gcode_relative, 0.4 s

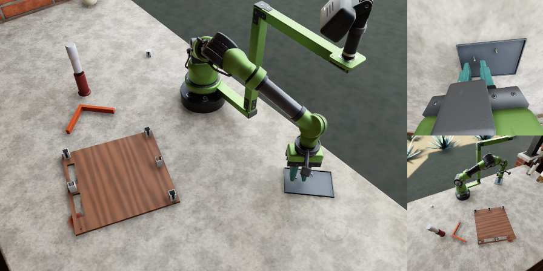R 10 484 32, 0 0 -100, -77 63 0, 24. Camera 659 857 970, -41 -54 -74, -79 61 0

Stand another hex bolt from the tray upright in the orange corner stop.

G91 G1 X0.3 Y0.0 Z-2.9 A0.0 B0.0 C0.0 S21.0
